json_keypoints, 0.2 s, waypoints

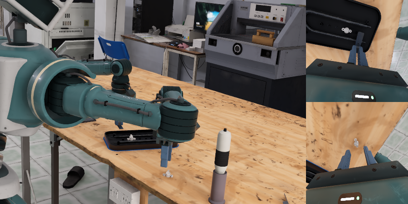R 366 -291 55, 1 1 -100, -83 -55 -1, 40. L 429 39 71, 0 0 -100, -91 42 0, 7. Base. Camera -483 -1134 592, 65 71 -28, 75 -66 6
{"right": {"points": [364.8, -291.2, 174.6, 391.2, -274.0, 55.0, 341.0, -307.1, 54.3]}, "left": {"points": [429.7, 38.8, 191.2, 417.1, 44.2, 71.3, 441.2, 32.9, 71.2]}, "base": [0.0, 0.0, 0.000]}

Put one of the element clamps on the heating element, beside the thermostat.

{"right": {"points": [365.0, -291.1, 174.5, 391.3, -273.9, 54.9, 341.2, -307.0, 54.2]}, "left": {"points": [430.1, 20.6, 176.3, 420.2, 23.3, 56.3, 438.7, 15.7, 56.3]}}
